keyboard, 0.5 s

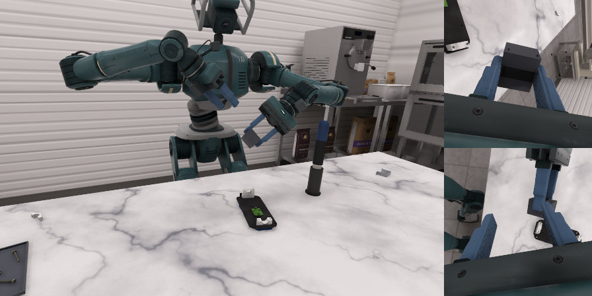R 17 100 731, 66 70 28, 58 -24 -78, 60. L 99 189 707, -74 59 -32, -67 -68 28, 40. Base. Camera 373, 1 31 95, 100 -4 0

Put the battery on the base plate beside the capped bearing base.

R> a16 r20 w1 k4 e19 j34 L> a2 f67 s53 i22 q11 l31 x10
